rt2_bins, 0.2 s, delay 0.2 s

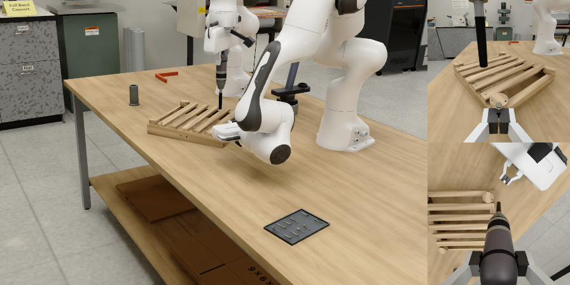R 475 212 322, 0 0 -100, 83 56 0, 35. L 460 272 119, -8 -100 0, -100 8 0, 2. Camera 1286 1488 658, -49 -79 -38, -86 52 3

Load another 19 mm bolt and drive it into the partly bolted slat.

0 125 134 126 127 129 129 255 128 128 128 128 128 128 255
